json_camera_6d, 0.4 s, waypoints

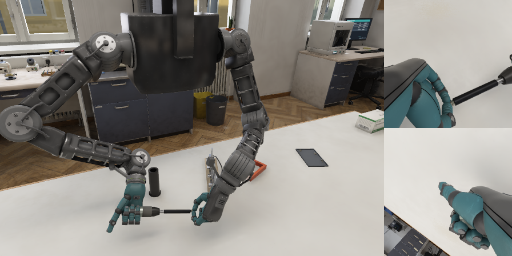R -181 272 688, 19 30 -94, -15 95 27, 0, tips 65 96 80, 22 33 65, 5 31 59, -12 31 63. L 3 272 794, -61 42 68, 7 -82 56, 0, tips 17 -39 106, 19 -53 108, 6 -45 65, -10 -43 58. Base. Camera 685, 1 -89 -46
{"right": {"position": [-0.181, 0.272, 0.688], "rotation": [-0.971, -0.085, -0.224, -0.146, 0.951, 0.273], "gripper": 0.000, "thumb": [0.065, 0.096, 0.080], "index": [0.022, 0.033, 0.065], "middle": [0.005, 0.031, 0.059], "ring": [-0.012, 0.031, 0.063]}, "left": {"position": [0.003, 0.272, 0.794], "rotation": [-0.793, -0.386, -0.472, 0.066, -0.824, 0.563], "gripper": 0.000, "thumb": [0.017, -0.039, 0.106], "index": [0.019, -0.053, 0.108], "middle": [0.006, -0.045, 0.065], "ring": [-0.010, -0.043, 0.058]}, "base": [0.000, 0.000, 0.000]}

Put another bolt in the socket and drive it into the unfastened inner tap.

{"right": {"position": [-0.180, 0.272, 0.687], "rotation": [-0.972, -0.082, -0.221, -0.143, 0.950, 0.278], "gripper": 0.000, "thumb": [0.063, 0.096, 0.080], "index": [0.022, 0.036, 0.062], "middle": [0.005, 0.035, 0.057], "ring": [-0.012, 0.034, 0.057]}, "left": {"position": [0.002, 0.276, 0.795], "rotation": [-0.810, -0.363, -0.461, 0.052, -0.827, 0.560], "gripper": 0.000, "thumb": [0.018, -0.042, 0.105], "index": [0.020, -0.050, 0.106], "middle": [0.006, -0.045, 0.065], "ring": [-0.010, -0.042, 0.058]}, "base": [0.000, 0.000, 0.000]}
